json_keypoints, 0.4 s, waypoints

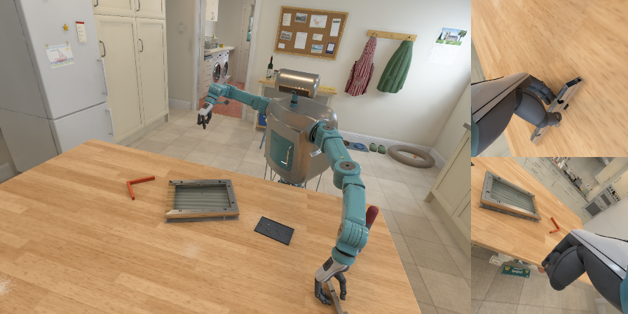R 526 -269 955, 1 0 -100, 91 43 1, 0, tips 21 44 81, 18 46 124, 6 44 74. L 520 727 786, -17 54 -82, -76 46 46, 28, tips 15 -26 124, 24 -68 125, 7 -69 125. Base. Camera 1079 919 1501, -49 -73 -48, -86 50 10
{"right": {"points": [525.0, -269.2, 1075.4, 516.9, -273.0, 955.3, 535.0, -264.5, 955.5], "thumb": [20.9, 44.2, 80.5], "index": [17.7, 46.4, 124.1], "middle": [6.1, 43.6, 74.3]}, "left": {"points": [541.2, 662.5, 884.8, 502.3, 738.1, 796.9, 538.6, 716.4, 775.1], "thumb": [15.4, -25.7, 124.3], "index": [23.6, -68.0, 125.3], "middle": [6.6, -68.6, 125.3]}, "base": [0.0, 0.0, 0.000]}

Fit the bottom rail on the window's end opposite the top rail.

{"right": {"points": [525.0, -269.1, 1075.5, 516.9, -272.9, 955.4, 535.0, -264.4, 955.6], "thumb": [20.9, 44.8, 81.3], "index": [17.4, 48.0, 125.0], "middle": [6.3, 43.2, 74.9]}, "left": {"points": [541.2, 662.3, 884.0, 506.5, 735.5, 793.6, 534.4, 718.8, 776.7], "thumb": [15.4, -30.7, 124.3], "index": [23.5, -61.9, 125.6], "middle": [6.6, -62.2, 125.4]}}
